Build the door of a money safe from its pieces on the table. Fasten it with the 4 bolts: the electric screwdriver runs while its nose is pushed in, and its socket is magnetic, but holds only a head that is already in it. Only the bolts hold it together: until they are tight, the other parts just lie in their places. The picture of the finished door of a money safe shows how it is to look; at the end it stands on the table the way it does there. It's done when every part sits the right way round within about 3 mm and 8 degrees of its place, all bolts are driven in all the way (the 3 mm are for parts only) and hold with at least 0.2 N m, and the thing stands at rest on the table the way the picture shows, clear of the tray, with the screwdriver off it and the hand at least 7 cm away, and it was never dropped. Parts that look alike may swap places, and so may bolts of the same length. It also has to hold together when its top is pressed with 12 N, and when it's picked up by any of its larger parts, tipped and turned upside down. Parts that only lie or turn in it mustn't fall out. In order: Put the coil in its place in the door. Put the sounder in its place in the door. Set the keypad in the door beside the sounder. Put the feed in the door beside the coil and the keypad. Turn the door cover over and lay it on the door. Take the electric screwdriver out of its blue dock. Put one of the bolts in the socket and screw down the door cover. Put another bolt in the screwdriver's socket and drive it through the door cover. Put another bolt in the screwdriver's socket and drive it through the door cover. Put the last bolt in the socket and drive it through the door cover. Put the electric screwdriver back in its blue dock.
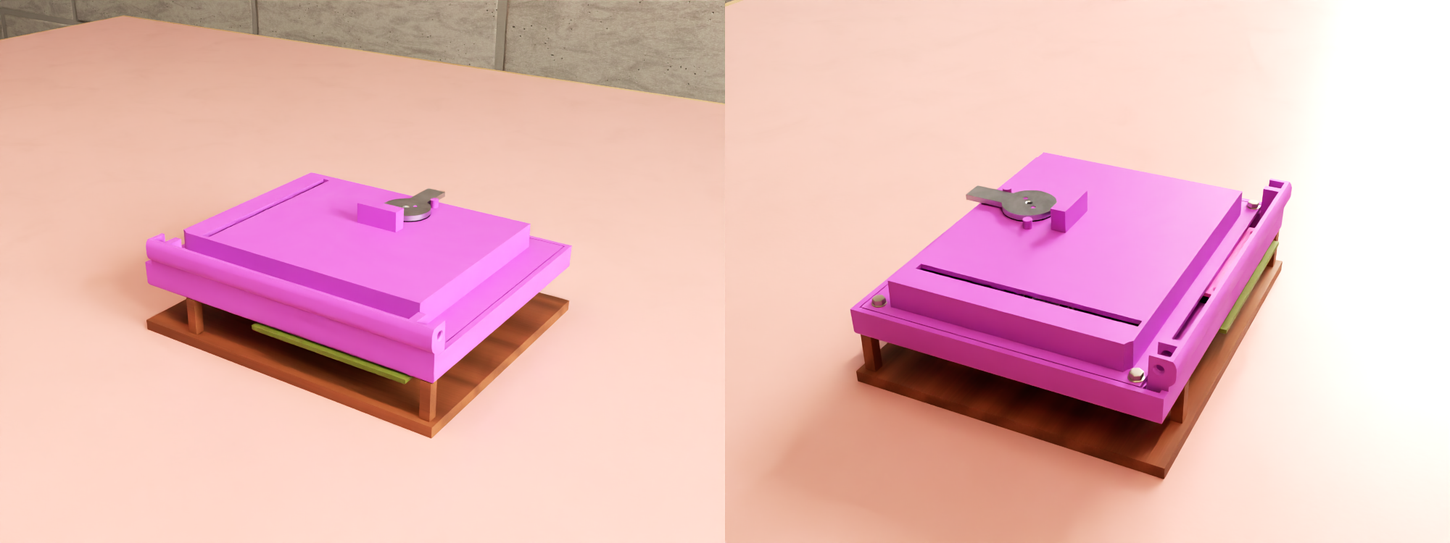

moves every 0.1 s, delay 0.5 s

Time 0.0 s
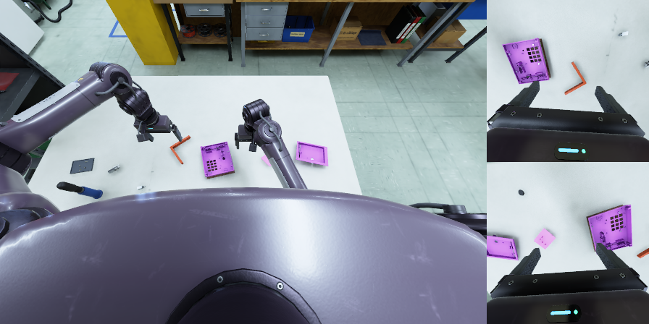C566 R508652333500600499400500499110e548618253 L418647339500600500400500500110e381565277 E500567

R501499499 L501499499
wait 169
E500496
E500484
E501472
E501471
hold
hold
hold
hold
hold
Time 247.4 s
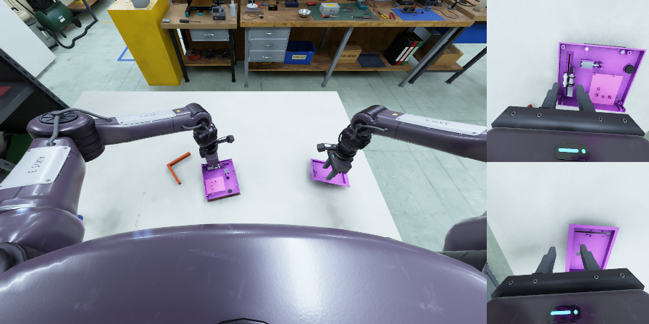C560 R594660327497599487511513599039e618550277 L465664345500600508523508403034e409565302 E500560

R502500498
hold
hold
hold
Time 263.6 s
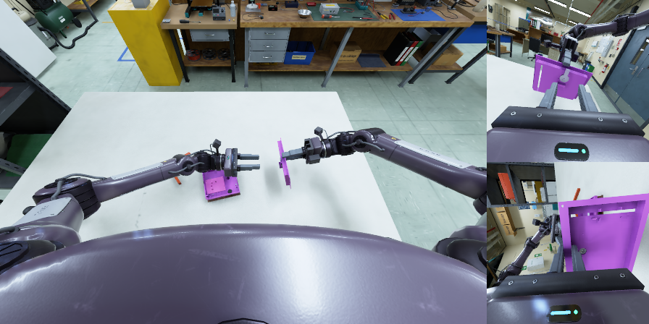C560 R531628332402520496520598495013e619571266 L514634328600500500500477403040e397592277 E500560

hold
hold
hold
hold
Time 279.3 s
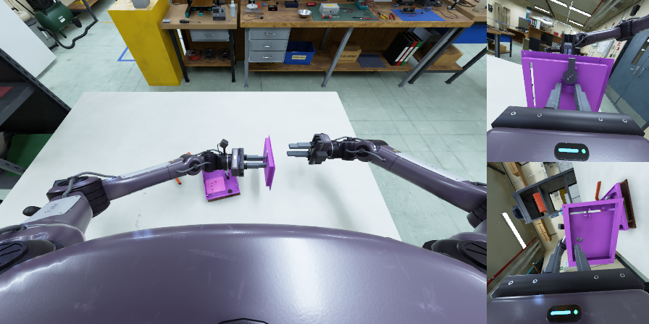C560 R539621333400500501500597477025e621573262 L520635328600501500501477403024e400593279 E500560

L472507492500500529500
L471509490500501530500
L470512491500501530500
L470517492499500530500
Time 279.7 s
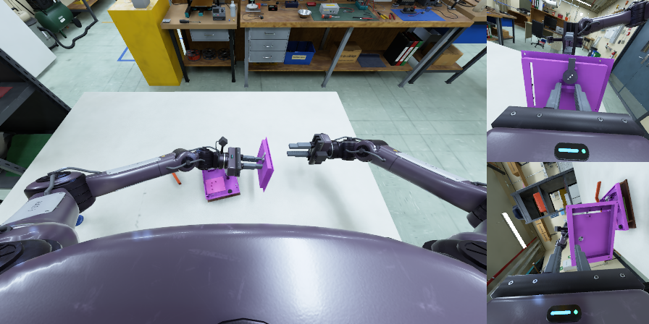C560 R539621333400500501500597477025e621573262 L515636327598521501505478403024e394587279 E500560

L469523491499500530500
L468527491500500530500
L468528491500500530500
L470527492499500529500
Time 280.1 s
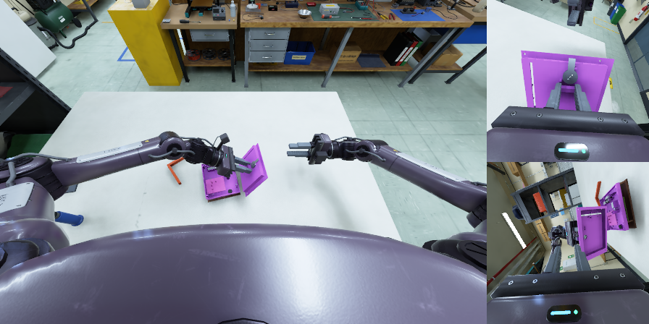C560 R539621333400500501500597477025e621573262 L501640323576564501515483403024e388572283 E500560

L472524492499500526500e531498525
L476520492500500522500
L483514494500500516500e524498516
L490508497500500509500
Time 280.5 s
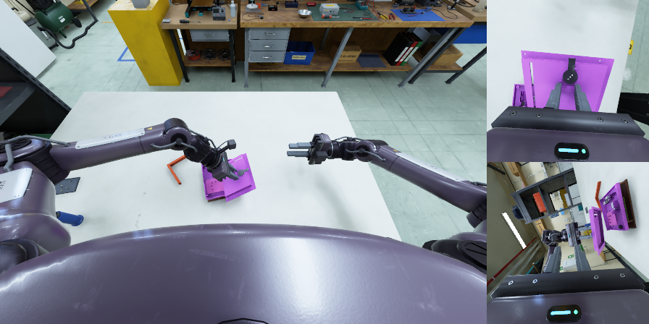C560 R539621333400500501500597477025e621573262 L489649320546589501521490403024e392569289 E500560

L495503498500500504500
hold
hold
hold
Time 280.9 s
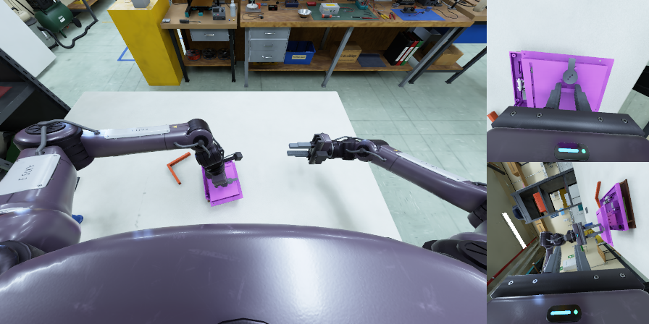C560 R539621333400500501500597477025e621573261 L476660317505600500523499403024e406567300 E500560

hold
hold
hold
hold
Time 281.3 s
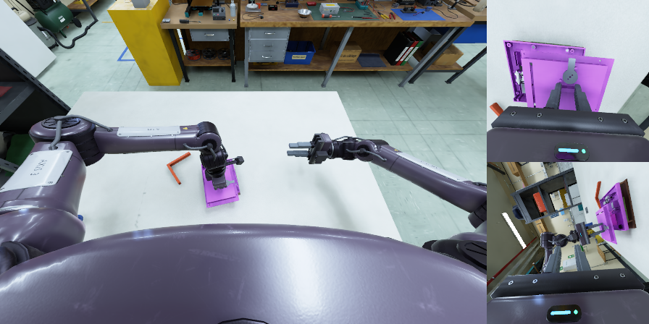C560 R539621333400500501500597477025e621573261 L474662317499600500524500403024e408567301 E500560

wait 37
L499499500
L499500503
L499501507
L498502515
L498502521
L497504523
L497506521
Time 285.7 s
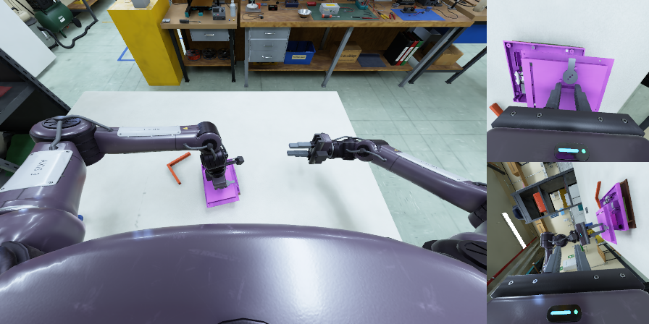C560 R539621333400500501500597477025e621573261 L474662317499600500524500403024e408567301 E500560

L498507514
L498507507
L498507502
L499507499
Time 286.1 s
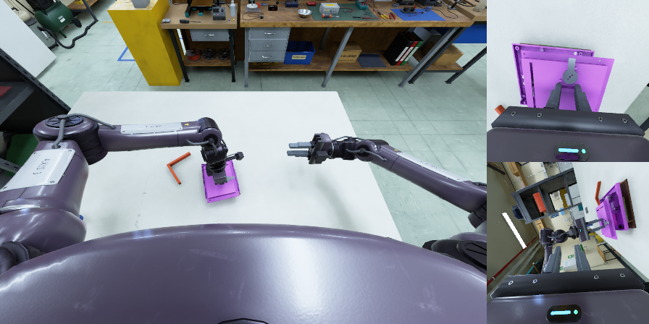C560 R539621333400500501500597477025e621573261 L474663324500600500524500403024e410567302 E500560

L500506499
L500504499
hold
hold
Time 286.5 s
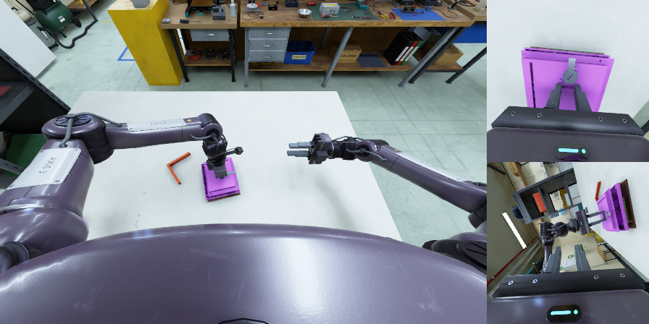C560 R539621333400500501500597477025e621573261 L473666330499600500524500403024e412568303 E500560

hold
hold
hold
hold
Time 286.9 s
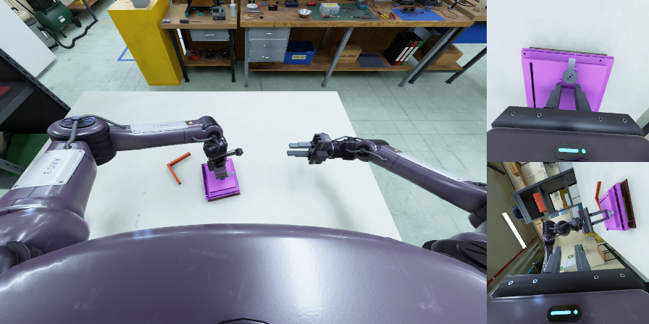C560 R539621333400500501500597477025e621573261 L474669330499600500524500403024e413569303 E500560

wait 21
L499500499
hold
L499501499
hold
L499501499
hold
L499501499
L499501499
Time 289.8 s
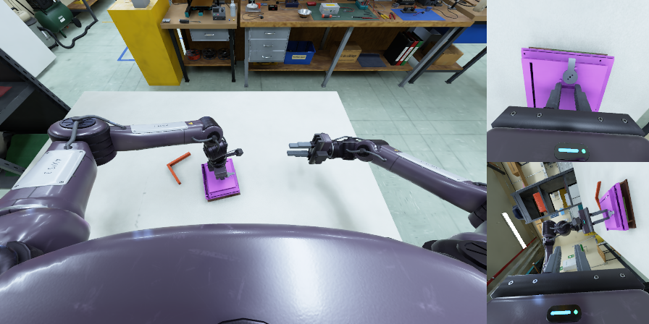C560 R539621333400500501500597477025e621573261 L474669330500600500524500403024e413570303 E500560

L499501499
L499501499
L499501499
L499501499
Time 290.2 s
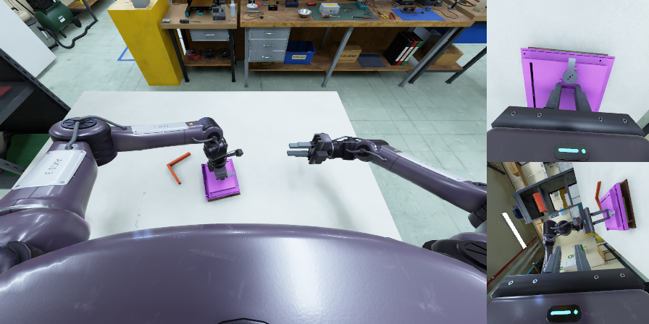C560 R539621333400500501500597477025e621573261 L473670330499600500524500403024e413570303 E500560

L499501499
hold
hold
hold
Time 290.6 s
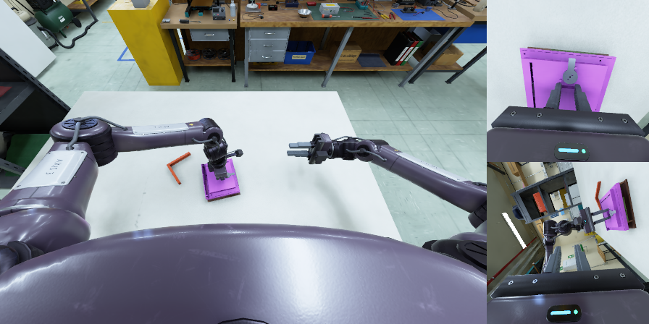C560 R539621333400500501500597477025e621573261 L473671330499600500524500403024e413570302 E500560

hold
hold
hold
hold
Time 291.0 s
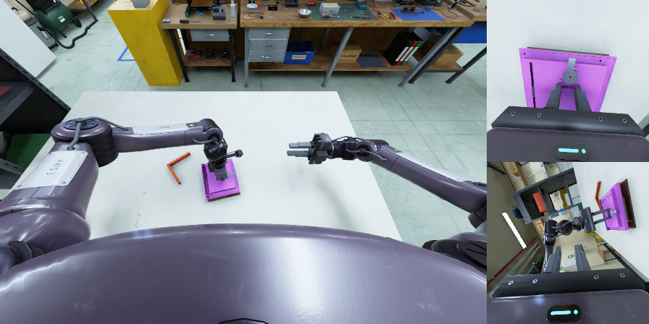C560 R539621333400500501500597477025e621573261 L473671330500600500524500403024e413570303 E500560

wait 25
L499500499500500500515
L499500499500500500510
hold
hold
hold
hold
hold
hold
hold
hold
hold
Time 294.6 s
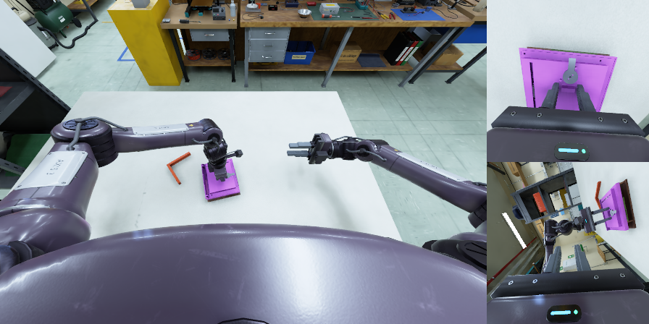C560 R539621333400500501500597477025e621573261 L473672330500600500524500403034e413571302 E500560

L499499499
L499497499
L499495499
L500492499
L499488499
L499484499
L499481499
L499481499
L499485499
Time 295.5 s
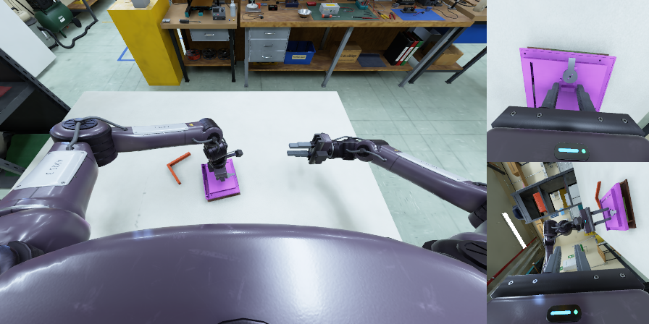C560 R539621333400500501500597477025e621573261 L473670330500600500523500403034e413570303 E500560

L499490499
hold
hold
hold
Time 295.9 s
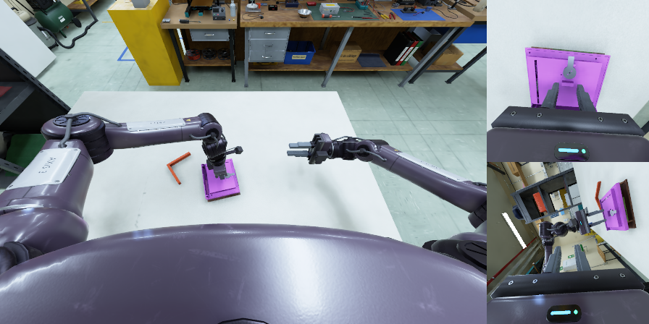C560 R539621333400500501500597477025e621573261 L473663330500600500524500403034e411566303 E500560

hold
hold
hold
L499499499
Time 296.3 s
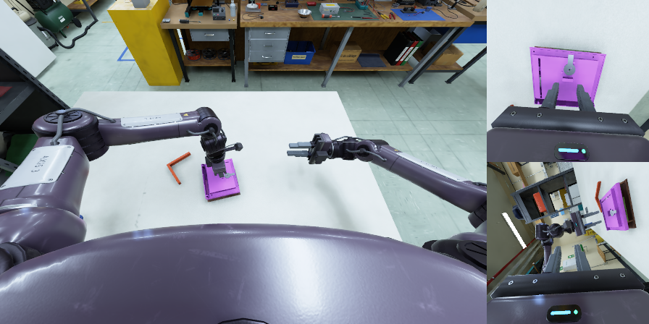C560 R539621333400500501500597477025e621573261 L473660330500600500524500403034e410565303 E500560

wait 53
L500497501501500497500
L501495505502500493500
L502491510503500488500
L503486514504500483500
L504484517504500480500
L504484518504500480500
L503486515504500484500
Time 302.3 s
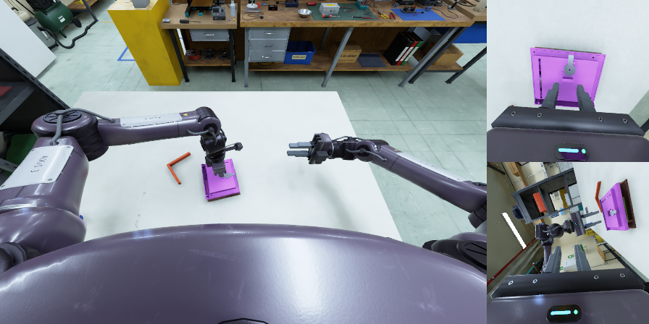C560 R539621333400500501500597477025e621573261 L473659330501600501524500403034e409565302 E500560

L502489510503500489500
L501494504502500494500
hold
L500499499500500499500
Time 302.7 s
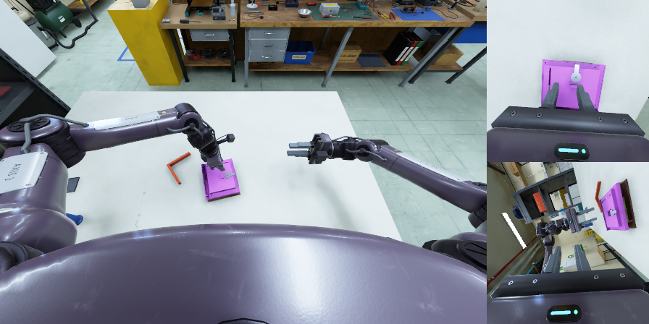C560 R539621333400500501500597477025e621573261 L476653338528596506524499403034e396565294 E500560

hold
hold
hold
hold
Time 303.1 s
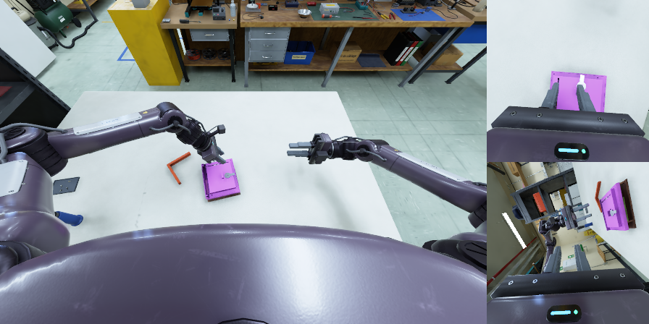C560 R540621333400500501500597477025e621573261 L476650342541591510524500403034e392565291 E500560

hold
B500501500
B499504500
B498510500
B497516500
B497522500
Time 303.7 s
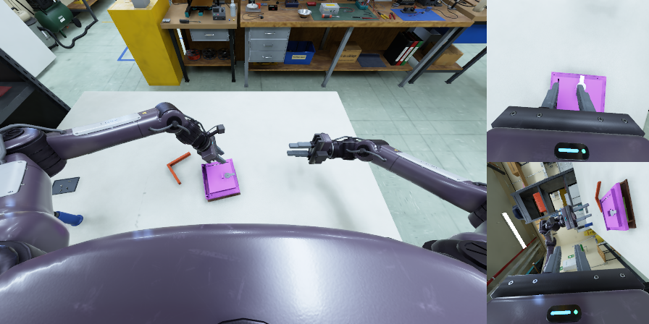C560 R539621333400500501500597477025e621573261 L477650342541591510524500403034e392565290 E500560

B496527500
L498500499 B494533500
B493537500
B493542500
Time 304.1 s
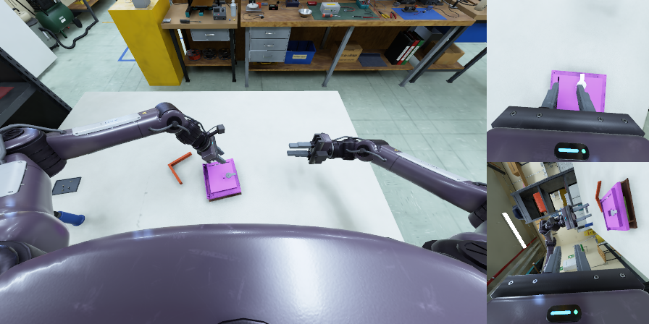C560 R539621333400500500500597477025e620573261 L476650342541591510524500403034e391565290 E500560

B493547500
B492551500
B491555500
B490559500
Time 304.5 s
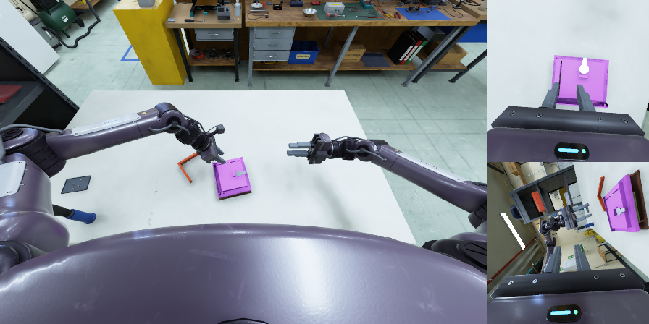C560 R539621333400500500500597477025e620573261 L476650342541591510524500403034e391565290 E500560

B490562500
B489564500
B489566500
B489568500
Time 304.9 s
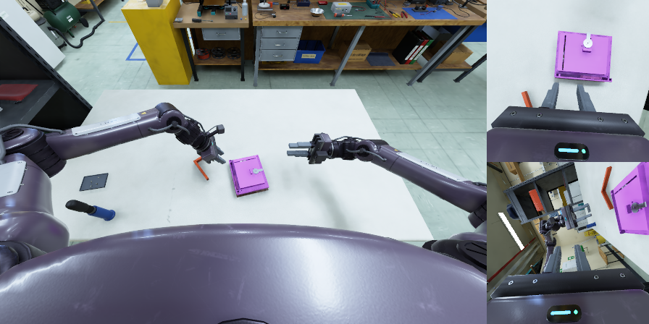C560 R539621333400500501500597477025e620573261 L476650342541591510524500403034e392565290 E500560

B489569500
B488570500
B488571501
R499499498 B488570501
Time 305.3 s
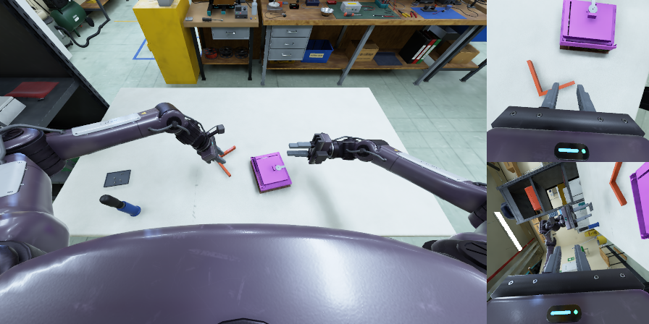C560 R539621333400500501500597477025e621573261 L476650342541591510524500403034e392565290 E500560

B488570500
B488569500
B489567500
B489565500
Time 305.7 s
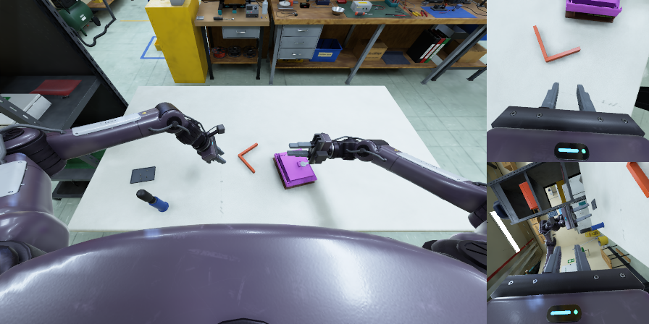C560 R539621333400500501500597477025e621573261 L476650342541591510524500403034e392565290 E500560

B490562500
B490560500
B491556500
B491553500
